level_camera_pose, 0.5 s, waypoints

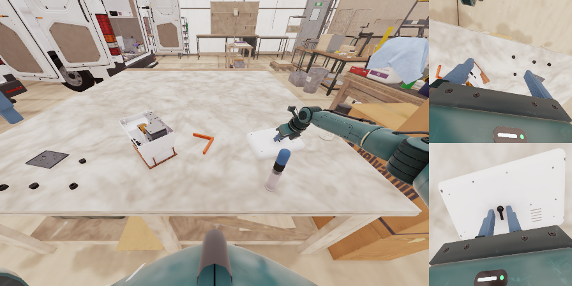R 325 446 569, -15 88 45, 95 1 31, 26. L -468 145 256, 0 100 0, -100 0 0, 110. Base. Head 0 40. Camera 524, 0 64 77, 100 0 0
R581612392485588545595501531026 L383536314500600500400500500110 B500500500 E500500

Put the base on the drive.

R581611392485588545595500531000
